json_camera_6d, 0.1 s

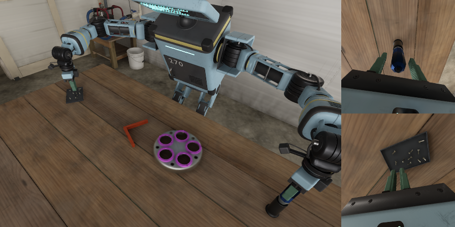R -564 -151 1094, -4 75 66, -23 -65 72, 11. L 381 237 581, -3 74 67, 83 -35 44, 60. Base. Camera 713, 4 -75 -67
{"right": {"position": [-0.564, -0.151, 1.094], "rotation": [-0.972, 0.122, -0.202, -0.232, -0.655, 0.719], "gripper": 0.011}, "left": {"position": [0.381, 0.237, 0.581], "rotation": [-0.560, -0.567, 0.604, 0.828, -0.352, 0.436], "gripper": 0.060}, "base": [0.000, 0.000, 0.000]}

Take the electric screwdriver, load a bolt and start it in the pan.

{"right": {"position": [-0.561, -0.135, 1.103], "rotation": [-0.998, -0.007, -0.057, -0.038, -0.667, 0.744], "gripper": 0.011}, "left": {"position": [0.382, 0.237, 0.580], "rotation": [-0.560, -0.567, 0.604, 0.828, -0.352, 0.437], "gripper": 0.060}, "base": [0.000, 0.000, 0.000]}
